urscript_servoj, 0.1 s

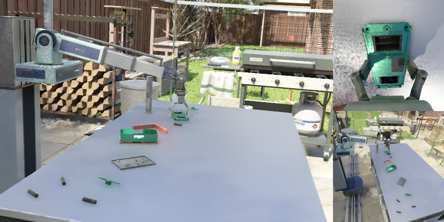R joints -13 77 148 148 0 -77 83, 768 171 8, 2 1 -100, 94 35 2, 85. Torso joints 675. Base. Camera 1145 -2028 555, -20 95 -23, 98 21 5
servoj([-0.2294, 1.3451, 0.148, 0.148, 0.0031, -1.3399, 1.4451])
rq_move(29)
set_torso([0.675])
set_base([0.000, 0.000, 0.0000])

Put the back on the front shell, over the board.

servoj([-0.2276, 1.3643, 0.146, 0.146, 0.0028, -1.3587, 1.4435])
rq_move(55)
